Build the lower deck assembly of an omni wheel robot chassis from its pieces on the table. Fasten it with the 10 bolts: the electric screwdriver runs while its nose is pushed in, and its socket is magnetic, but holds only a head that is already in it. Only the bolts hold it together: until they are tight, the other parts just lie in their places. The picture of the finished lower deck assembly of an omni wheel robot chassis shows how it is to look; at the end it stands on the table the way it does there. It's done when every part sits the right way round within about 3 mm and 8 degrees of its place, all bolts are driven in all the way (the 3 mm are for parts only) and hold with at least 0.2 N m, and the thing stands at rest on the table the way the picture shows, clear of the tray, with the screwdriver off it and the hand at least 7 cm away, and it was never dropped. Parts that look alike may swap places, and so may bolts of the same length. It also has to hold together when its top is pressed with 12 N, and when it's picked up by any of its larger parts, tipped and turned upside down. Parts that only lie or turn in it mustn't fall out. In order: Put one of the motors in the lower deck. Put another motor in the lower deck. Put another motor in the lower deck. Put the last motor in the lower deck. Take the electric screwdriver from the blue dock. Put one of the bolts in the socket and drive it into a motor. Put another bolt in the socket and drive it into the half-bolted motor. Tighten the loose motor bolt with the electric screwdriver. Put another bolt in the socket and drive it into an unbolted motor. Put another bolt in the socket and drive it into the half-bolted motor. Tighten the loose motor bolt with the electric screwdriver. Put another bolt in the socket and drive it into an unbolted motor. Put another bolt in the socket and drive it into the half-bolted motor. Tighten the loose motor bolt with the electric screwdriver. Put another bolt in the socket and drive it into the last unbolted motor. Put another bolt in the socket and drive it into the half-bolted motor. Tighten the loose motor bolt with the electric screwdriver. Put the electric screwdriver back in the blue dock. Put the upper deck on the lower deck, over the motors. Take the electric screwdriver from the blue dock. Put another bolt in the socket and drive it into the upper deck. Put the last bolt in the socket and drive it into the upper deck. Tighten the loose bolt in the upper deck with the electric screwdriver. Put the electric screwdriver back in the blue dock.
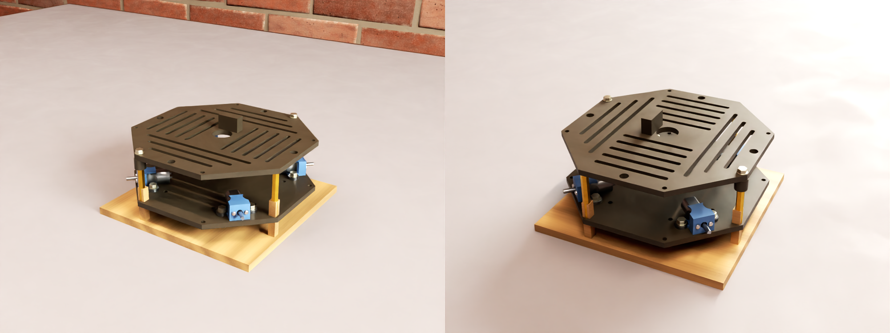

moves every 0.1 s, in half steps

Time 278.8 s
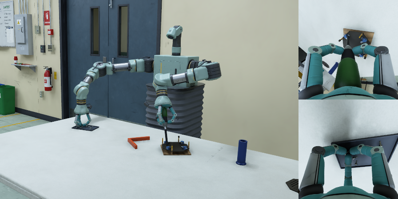C510 R394631713500600500553500415010t500486632i511506632m488507632e416541773 L524597618511589455447543573024t500520632i517490631m483490632e587528639

Rt500505500i496498500m504498500 L501490506502502500500
Ri495498500 L500480512504506499500
Rt500505500i495497500m505497500 L498462522511512498500
Rt500499500i496498500m499500500 L496442534519520495500
Rt500501499i498499498m502499498 L494422546525528494500
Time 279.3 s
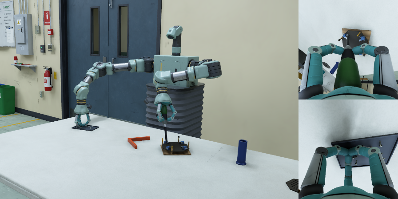C510 R394631713500600500553500415000t500492633i506504633m492504633e416541773 L524593620509591459451540578024t500520632i517490631m483490632e588525639

Rt500504497i495497496m505497496 L490404557531534496500
Ri495497496m507496496 L489394563535540496500
Rt500505498 L490390567539542497500
Rt500504498m505497497 L490390567539544499500
L488392565538544501500
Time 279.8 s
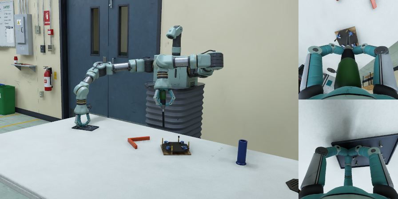C510 R394631713500600500553500415000t500492632i506504632m493504632e416541773 L522574633504598479475521594024t500520632i517490631m483490632e590513640

R502498502 L487402561536542503500e496462509
R502496502 L488412555532538504500
R502488502 L492432543524530502500
R502478500 L495450530516522503500
R502464500 L499470518510512502500
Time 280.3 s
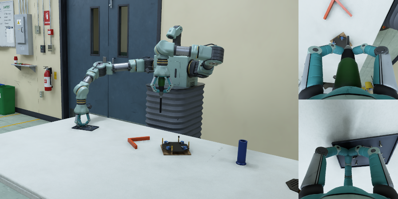C510 R394630713500600500553500415000t500492632i506504632m493504632e416540773 L519559643500600498499502600024t500520632i517490631m483490632e590506642

R506450501498500500500
R517442497497494495500
R530440489493486493500
R553446475488472488500
R572454460481458482500
